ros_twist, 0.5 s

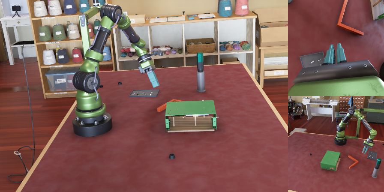R 268 306 85, 34 -30 -89, -14 -95 26, 11. Camera 380 -1506 680, -9 94 -34, 99 7 -8

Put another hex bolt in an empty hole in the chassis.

twist: {linear: {x: -0.132, y: 0.164, z: -0.033}, angular: {x: 0.41, y: 0.57, z: 0.44}}
gripper: {position: 0.011}
